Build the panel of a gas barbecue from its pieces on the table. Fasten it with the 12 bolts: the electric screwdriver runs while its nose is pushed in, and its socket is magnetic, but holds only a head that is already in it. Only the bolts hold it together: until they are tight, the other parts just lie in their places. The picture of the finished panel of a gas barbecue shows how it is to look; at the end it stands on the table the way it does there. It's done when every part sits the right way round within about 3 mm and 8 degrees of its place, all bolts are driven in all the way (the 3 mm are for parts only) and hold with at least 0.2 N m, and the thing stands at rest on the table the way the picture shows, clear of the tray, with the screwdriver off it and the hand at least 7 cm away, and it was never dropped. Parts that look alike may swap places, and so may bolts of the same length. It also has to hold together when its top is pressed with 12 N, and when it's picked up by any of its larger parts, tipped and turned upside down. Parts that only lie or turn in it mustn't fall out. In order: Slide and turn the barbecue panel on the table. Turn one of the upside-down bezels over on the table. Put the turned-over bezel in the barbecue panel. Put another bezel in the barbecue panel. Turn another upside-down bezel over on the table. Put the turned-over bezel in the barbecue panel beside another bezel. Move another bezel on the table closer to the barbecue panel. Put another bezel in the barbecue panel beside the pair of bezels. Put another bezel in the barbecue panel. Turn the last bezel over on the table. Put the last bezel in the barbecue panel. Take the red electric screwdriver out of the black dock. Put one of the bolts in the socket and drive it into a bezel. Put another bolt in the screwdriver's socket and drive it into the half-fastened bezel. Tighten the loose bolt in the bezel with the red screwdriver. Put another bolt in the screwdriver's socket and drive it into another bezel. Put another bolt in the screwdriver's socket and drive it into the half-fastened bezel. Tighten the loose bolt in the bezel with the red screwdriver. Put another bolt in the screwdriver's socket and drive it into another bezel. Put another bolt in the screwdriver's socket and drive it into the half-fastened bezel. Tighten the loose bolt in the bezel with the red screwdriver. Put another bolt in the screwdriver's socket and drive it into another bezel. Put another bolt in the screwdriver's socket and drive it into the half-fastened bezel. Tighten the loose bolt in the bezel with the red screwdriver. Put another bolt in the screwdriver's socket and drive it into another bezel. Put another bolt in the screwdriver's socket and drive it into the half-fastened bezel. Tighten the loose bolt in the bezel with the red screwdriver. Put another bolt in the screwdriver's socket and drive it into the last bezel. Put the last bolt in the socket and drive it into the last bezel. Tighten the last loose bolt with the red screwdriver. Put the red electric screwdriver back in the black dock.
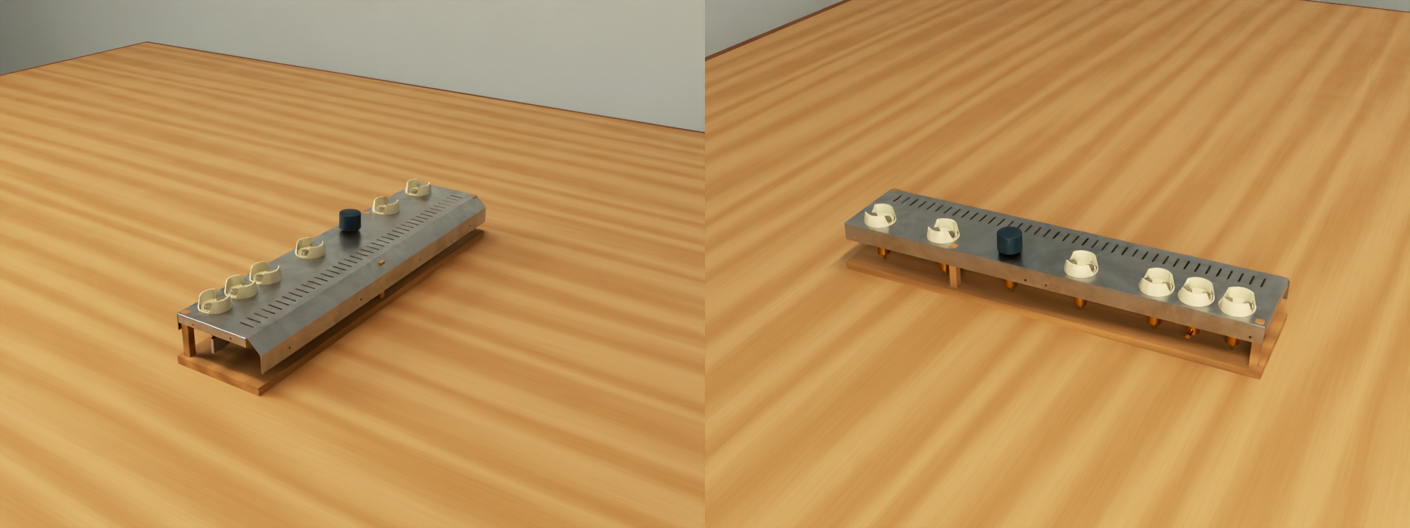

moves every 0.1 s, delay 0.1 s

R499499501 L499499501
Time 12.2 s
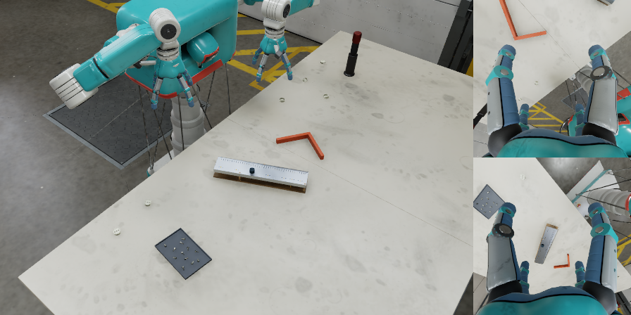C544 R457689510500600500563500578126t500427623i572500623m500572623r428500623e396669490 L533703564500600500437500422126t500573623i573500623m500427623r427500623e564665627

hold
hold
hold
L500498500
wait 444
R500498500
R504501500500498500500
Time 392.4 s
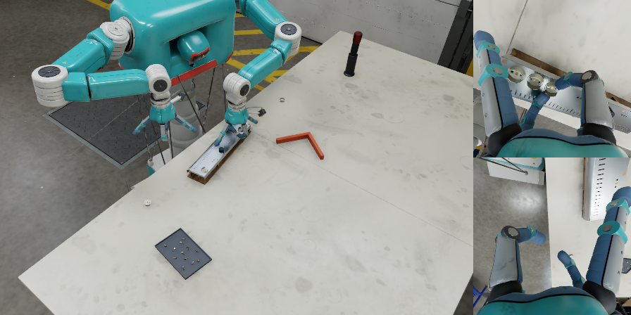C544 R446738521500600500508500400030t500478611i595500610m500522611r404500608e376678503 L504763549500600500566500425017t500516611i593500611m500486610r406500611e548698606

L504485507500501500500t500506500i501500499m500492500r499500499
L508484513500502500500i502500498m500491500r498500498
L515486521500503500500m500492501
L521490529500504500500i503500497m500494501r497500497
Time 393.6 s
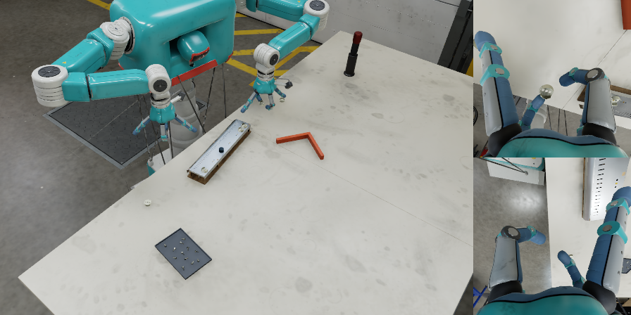C544 R446738521500600500508500400030t500478611i595500610m500522611r404500608e376678503 L531757587500600500550500414035t500523611i593500612m500474611r407500611e576692639

L528506541501505499500i501500499
L528507540500506500500t500501500i502500498m500502500r497500497
L526506537500505500500
L521506532500504500500
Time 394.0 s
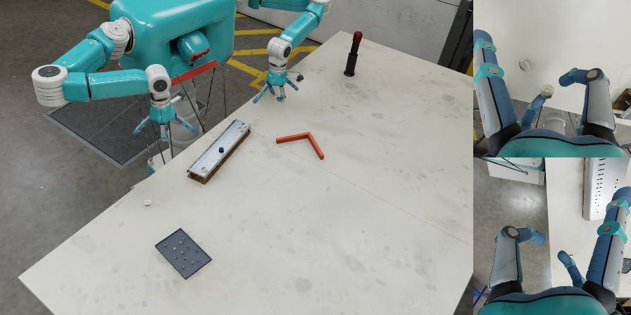C544 R446738521500600500508500400030t500478611i595500610m500522611r404500608e376678503 L543760604500600500543500410033t500523611i595500610m500476611r408500612e582689660

L515505524500504500500
L510503515
L505501508
L502499504m500500501
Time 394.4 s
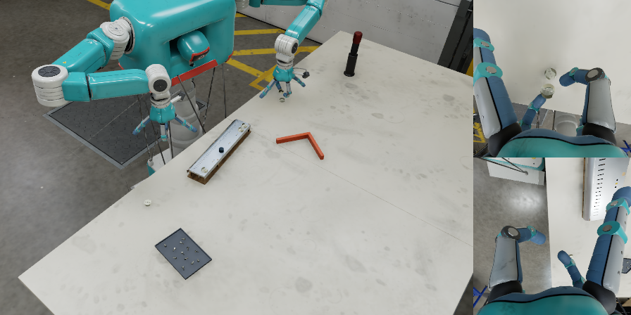C544 R446738521500600500508500400030t500478611i595500610m500522611r404500608e376678503 L549763613500600500539500408033t500523611i596500609m500477611r408500612e583687673

hold
hold
hold
hold
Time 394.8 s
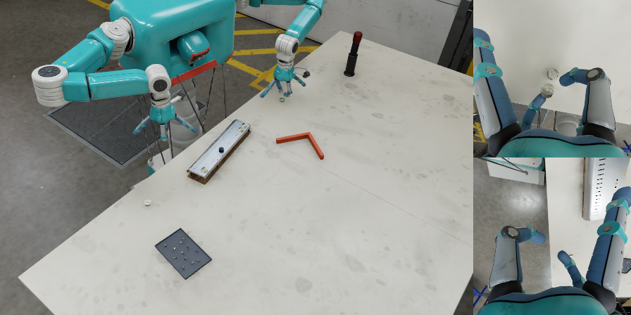C544 R446738521500600500508500400030t500478611i595500610m500522611r404500608e376678503 L550763613500600500539500408033t500523611i596500609m500477612r408500612e583687674

hold
hold
Lm500500499
hold
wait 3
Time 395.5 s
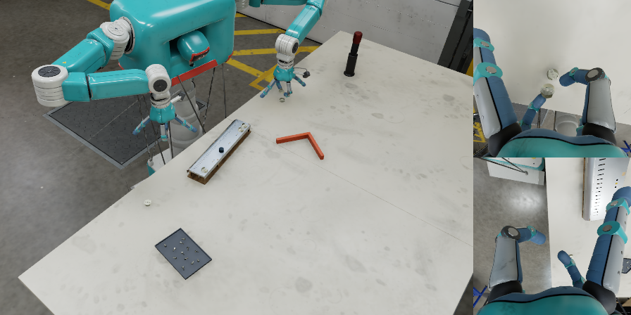C544 R446738521500600500508500400030t500478611i595500610m500522611r404500608e376678503 L550763613500600500539500408033t500523611i596500609m500477611r408500612e583687674

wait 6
Lm500499500
hold
hold
hold
hold
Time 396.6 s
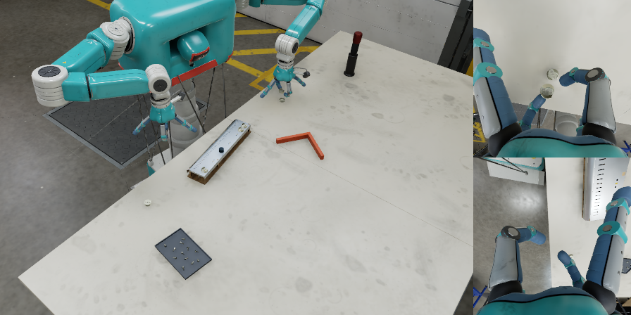C544 R446738521500600500508500400030t500478611i595500610m500522611r404500608e376678503 L550763613500600500539500408034t500523611i596500609m500476611r408500612e583687674

hold
Lm500501500
hold
hold
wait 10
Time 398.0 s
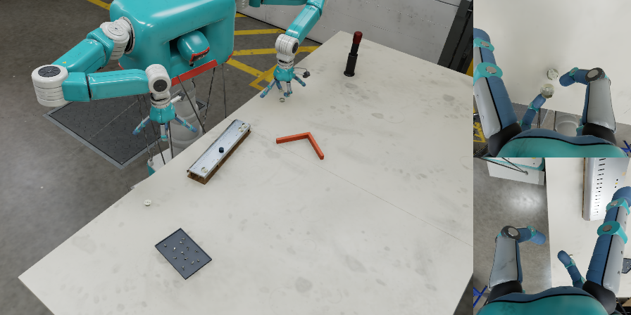C544 R446738521500600500508500400030t500478611i595500610m500522611r404500608e376678503 L550763613500600500539500408033t500523611i596500609m500477611r408500612e583687674

hold
hold
hold
hold
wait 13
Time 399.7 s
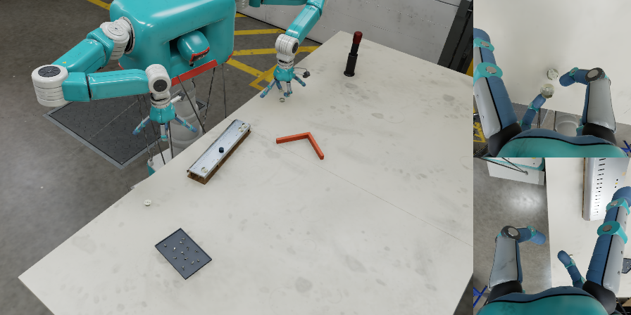C544 R446738521500600500508500400030t500478611i595500610m500522611r404500608e376678503 L550763613500600500539500408033t500523611i596500609m500477611r408500612e583687674

Lm500499500
hold
hold
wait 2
Lm500501500
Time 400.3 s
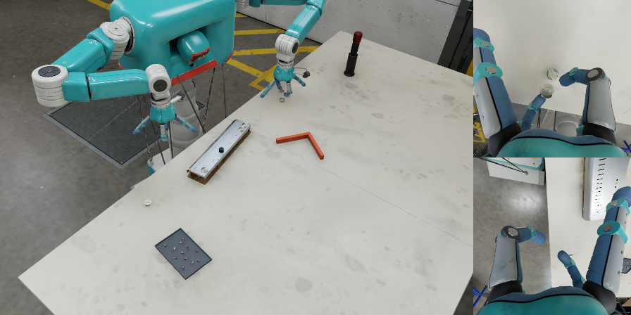C544 R446738521500600500508500400030t500478611i595500610m500522611r404500608e376678503 L550763613500600500539500408034t500523611i596500609m500476611r408500612e583687674

hold
hold
hold
hold
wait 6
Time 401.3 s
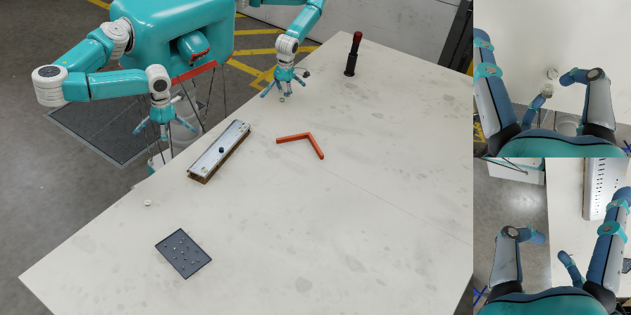C544 R446738521500600500508500400030t500478611i595500610m500522611r404500608e376678503 L550763613500600500539500408033t500523611i596500609m500476611r408500612e583687674

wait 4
L501499499
L504499496
L510499492e500497495
L519499485
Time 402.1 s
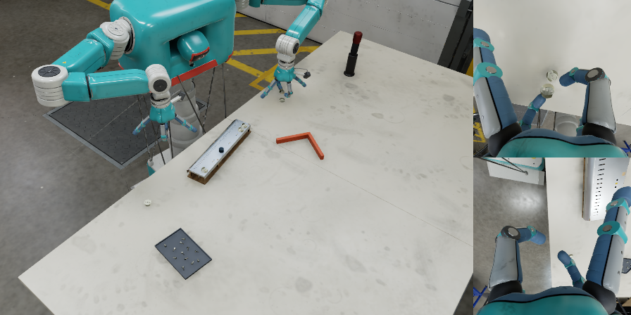C544 R446738521500600500508500400030t500478611i595500610m500522611r404500608e376678503 L551763613500600500539500408033t500523611i596500609m500476611r408500612e583687674

L527501478500501500500
L532504473
L533506472
L529508475
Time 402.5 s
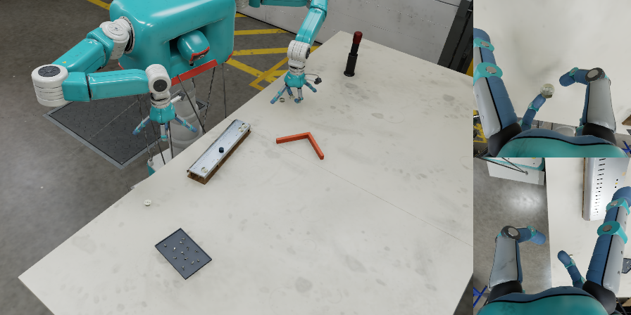C544 R446738521500600500508500400030t500478611i595500610m500522611r404500608e376678503 L562764604500600500538500408033t500523611i596500609m500476611r408500612e583688669

L523509481
L515509488
L508508494
L503507499
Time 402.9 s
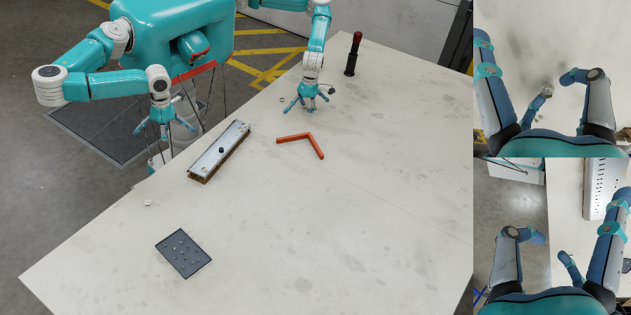C544 R446738521500600500508500400030t500478611i595500610m500522611r404500608e376678503 L572769595500600500538500408033t500523611i596500609m500477611r408500612e582692663

L500506501
L499506500
L499505500
L499503500
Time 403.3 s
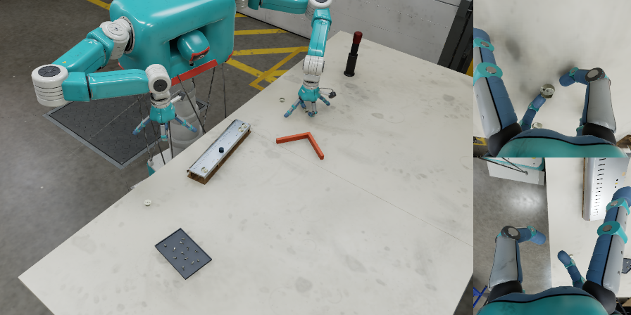C544 R446738521500600500508500400030t500478611i595500610m500522611r404500608e376678503 L573772594500600500538500408033t500523611i596500609m500477611r408500612e582694662

Lt500503500m500497500r497500497
Lm500497501r496500497
Lt500508501m500492501
Lt500508502m500492502r496500496
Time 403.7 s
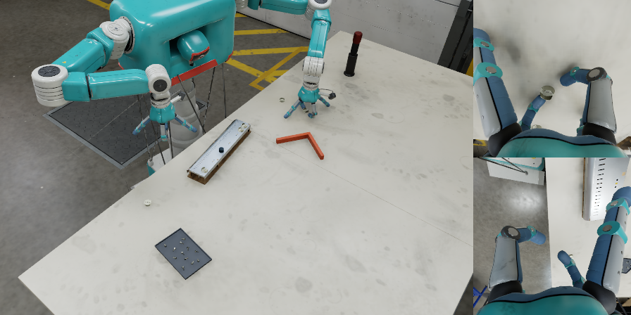C544 R446738521500600500508500400030t500478611i595500610m500522611r404500608e376678503 L573773594500600500538500408036t500525610i596500609m500476610r407500611e582694662

Lt500507502m500491502r496500496
Lt500506502
Lt500509505m500489505r498500498
Lt500509505m500489506
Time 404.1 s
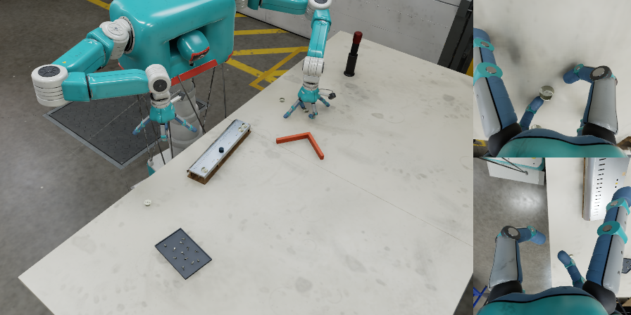C544 R446738521500600500508500400030t500478611i595500610m500522611r404500608e376678503 L573773594500600500538500408046t500530611i596500609m500470610r406500610e582694662

L500501502t500509505m500489506
Lt500508503m500489505r498500498
hold
Lt500506502r498500498
Lt500508504m500486507r498500498
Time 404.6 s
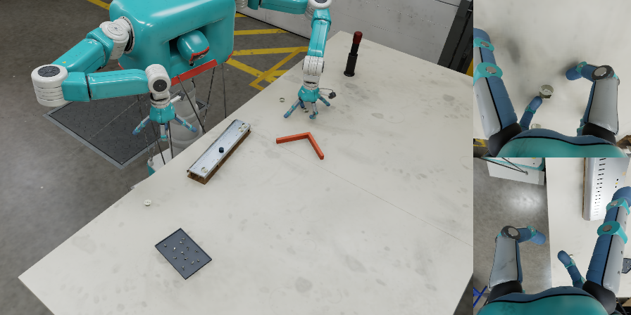C544 R445738521500600500508500400030t500478611i595500610m500522611r404500608e376678503 L573772594500600499538499408054t500535613i596500609m500468613r407500611e582694662

Lt500506503m500485507
L500504503t500505502m500484507r498500498
Lt500502500m500484506r498500498
Lt500500499m500483506r496500496
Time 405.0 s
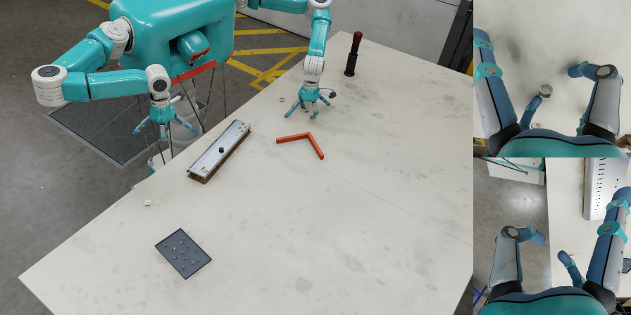C544 R445738521500600500508500400030t500478611i595500610m500522611r404500608e376678503 L573772593500600500538499408059t500539615i596500609m500467615r408500612e582694661

Lt500498498
L499505504t500497501m500483505
L499504504t500498502m500482505
L499502505t500496500m500496500
L498497505t500497500i499500501m500499500r497500497
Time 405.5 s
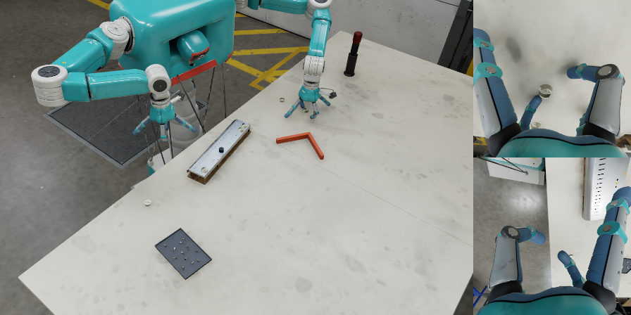C544 R446738521500600500508500400030t500478611i595500610m500522611r404500608e376678503 L573771593500600500538500408057t500536615i596500609m500466616r408500612e582693661

L499491504i498500502m500500499r497500498
L499483501i497500503m500502499r498500498
L499480500i497500503
L499481500i499500501r500500499e501487501
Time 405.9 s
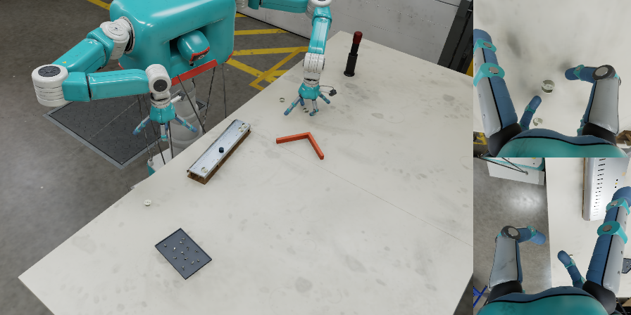C544 R446738521500600500508500400030t500478611i595500610m500522611r404500608e376678503 L573768594500600500538500408055t500534615i595500610m500466616r407500611e582692662

L499485500r502500501
L499489500t500499499
L499493501r501500501
L500495501
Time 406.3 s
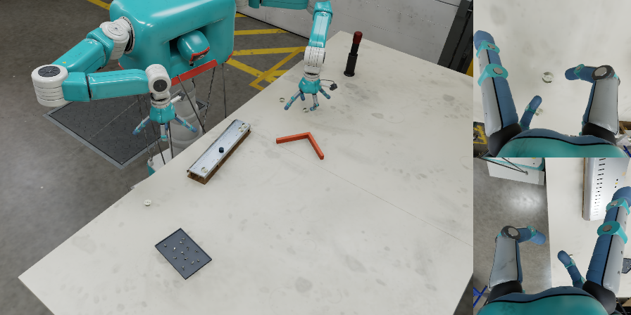C544 R446738521500600500508500400030t500478611i595500610m500522611r404500608e376678503 L572762594500600500538500408053t500533615i593500611m500466615r408500611e583688663

hold
hold
hold
hold
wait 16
